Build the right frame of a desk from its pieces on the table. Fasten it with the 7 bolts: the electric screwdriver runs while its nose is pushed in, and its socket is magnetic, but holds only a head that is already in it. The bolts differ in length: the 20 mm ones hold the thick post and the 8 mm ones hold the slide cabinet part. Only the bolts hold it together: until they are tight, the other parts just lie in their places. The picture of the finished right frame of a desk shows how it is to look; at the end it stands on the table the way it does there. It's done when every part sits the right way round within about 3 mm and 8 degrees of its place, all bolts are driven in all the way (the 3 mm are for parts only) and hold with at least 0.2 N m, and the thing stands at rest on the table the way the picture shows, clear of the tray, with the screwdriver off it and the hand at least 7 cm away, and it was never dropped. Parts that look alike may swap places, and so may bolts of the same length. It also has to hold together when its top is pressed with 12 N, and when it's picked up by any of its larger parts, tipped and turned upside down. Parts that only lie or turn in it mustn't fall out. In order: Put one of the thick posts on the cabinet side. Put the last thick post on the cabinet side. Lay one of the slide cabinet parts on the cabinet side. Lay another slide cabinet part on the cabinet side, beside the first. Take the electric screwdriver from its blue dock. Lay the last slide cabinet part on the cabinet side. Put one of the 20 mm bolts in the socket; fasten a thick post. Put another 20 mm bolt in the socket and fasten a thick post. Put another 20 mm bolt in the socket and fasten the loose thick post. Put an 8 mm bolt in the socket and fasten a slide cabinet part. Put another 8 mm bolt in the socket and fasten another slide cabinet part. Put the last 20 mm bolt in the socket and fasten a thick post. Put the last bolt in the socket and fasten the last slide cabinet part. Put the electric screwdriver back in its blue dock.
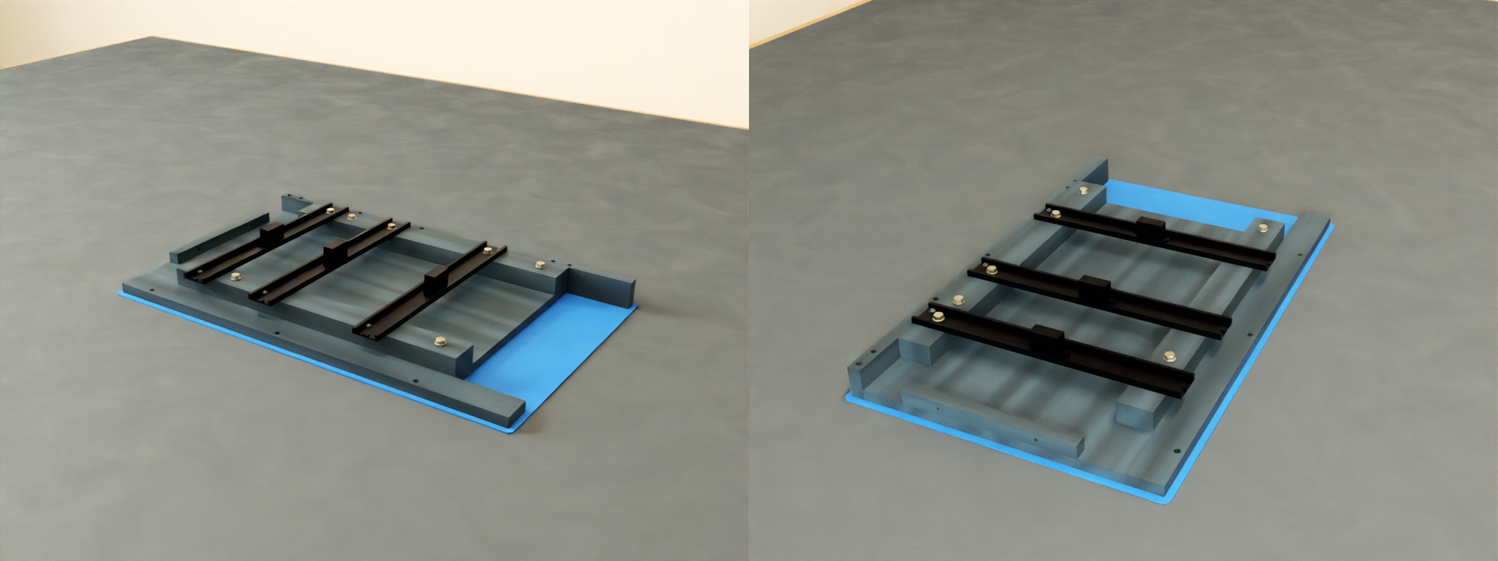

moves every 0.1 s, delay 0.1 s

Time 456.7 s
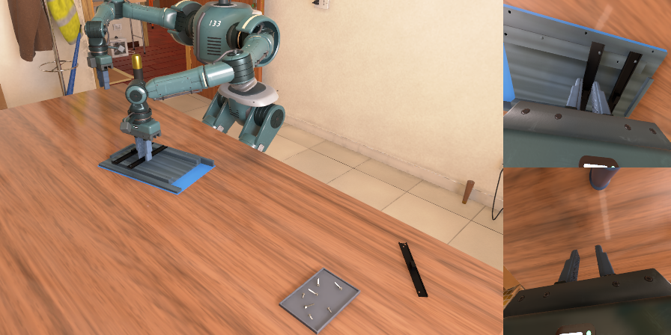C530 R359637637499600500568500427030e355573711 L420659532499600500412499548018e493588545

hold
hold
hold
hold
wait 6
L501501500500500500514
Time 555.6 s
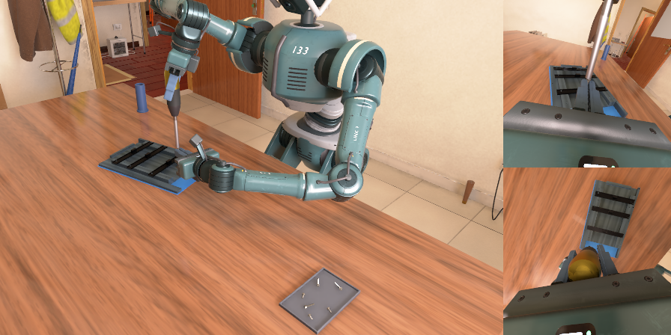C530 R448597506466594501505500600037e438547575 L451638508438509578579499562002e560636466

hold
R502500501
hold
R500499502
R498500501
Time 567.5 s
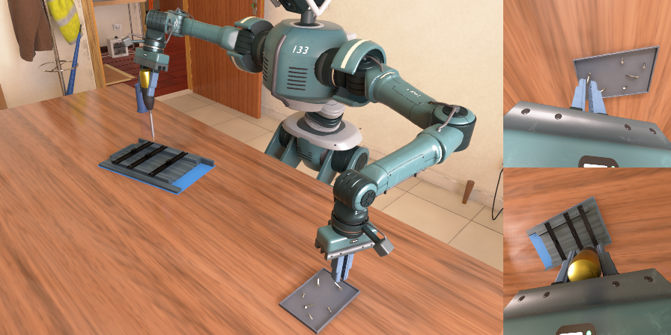C530 R420613554479594475424500565037e432576642 L550658406500600501408500461008e609591450

hold
hold
hold
hold
hold
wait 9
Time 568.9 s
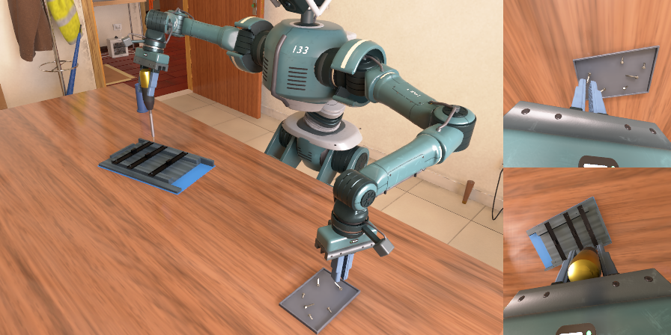C530 R420613554479594475424500565037e432576642 L550658406500600501408500461008e609591450

hold
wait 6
R500502499
R499505498
R500505499
R501504500
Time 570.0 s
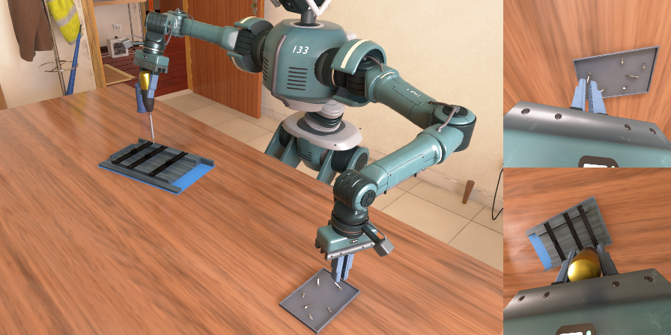C530 R420615554479594475424500565037e432576642 L550658406500600501408500461008e609591450

R500503500
R500503499
R500502500
R500501500
R500500500
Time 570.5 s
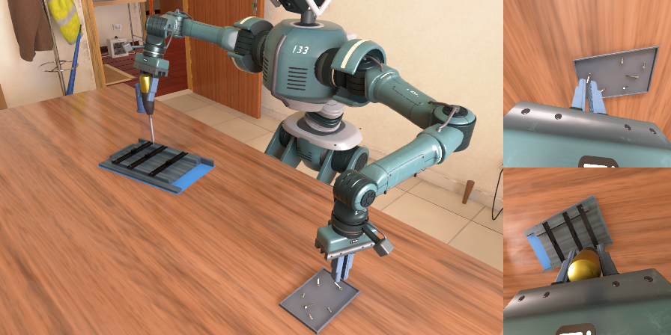C530 R420617554479594475424500565037e432577642 L550658406500600501408500461008e609591450

hold
R500499500
hold
hold
hold
hold
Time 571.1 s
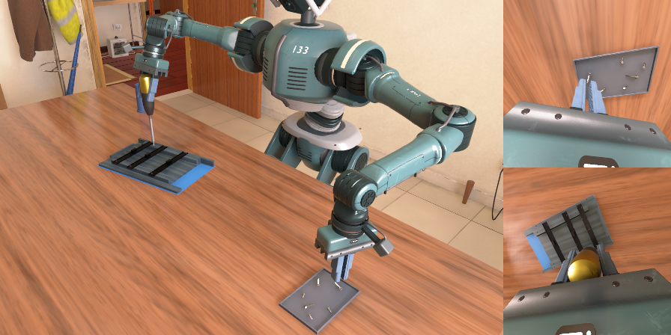C530 R420617554479595475424500565037e432577642 L550658406500600501408500461008e609591450

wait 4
R500501500
R500504500
R500506500
R500505500
R500505500
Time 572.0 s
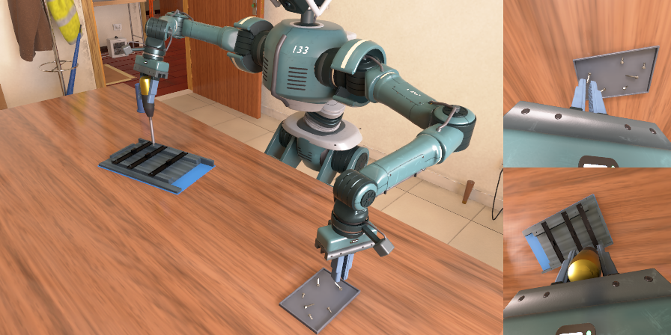C530 R420619554479595475424500565037e432577642 L550658406500600501408500461008e609591450

R500506500
R500506500
hold
R500504500
R500505500
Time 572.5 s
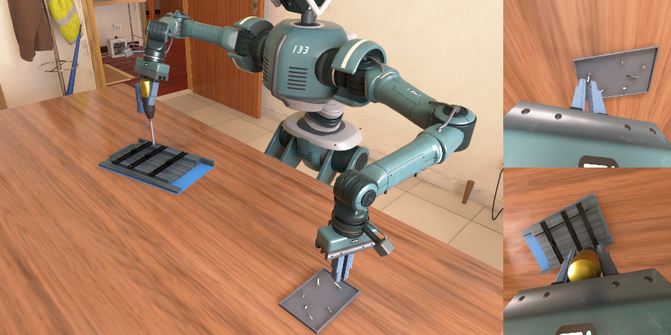C530 R420620554479595475424500565037e432578642 L550658406500600501408500461008e609591450

hold
R499505500
hold
hold
hold
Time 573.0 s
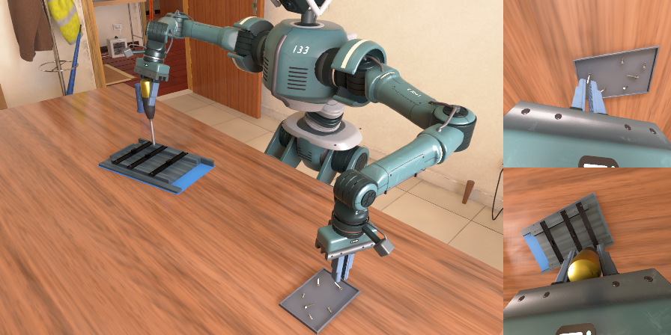C530 R420620554479595475424500565037e432578642 L551658406500600501408500461008e609591450

hold
hold
hold
Re498520498
R500505500
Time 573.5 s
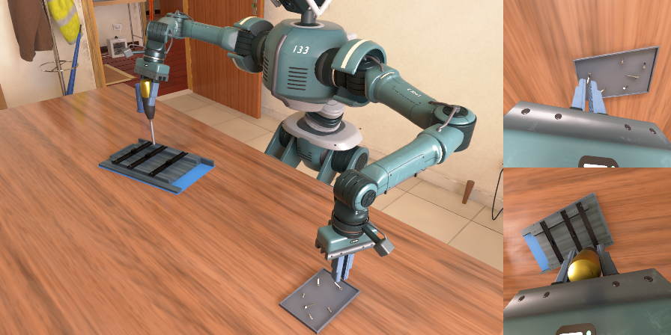C530 R420620554479595475424500565037e432581642 L550658406500600501408500461008e610592450

hold
hold
hold
hold
R499505500
